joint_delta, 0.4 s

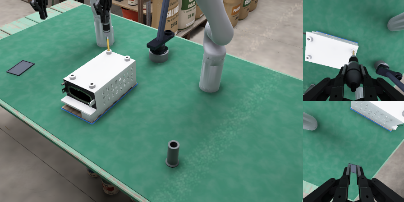R joints -54 14 -66 101 14 74 105, 399 -330 300, 0 0 -100, 87 50 0, 14. L joints 37 27 -41 78 18 82 -7, 278 -82 311, 0 0 -100, -94 -34 0, 29. Camera 1078 749 826, -61 -45 -65, -60 80 1

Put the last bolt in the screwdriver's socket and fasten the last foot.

R500500500500500500500501 L502502501504502496497471
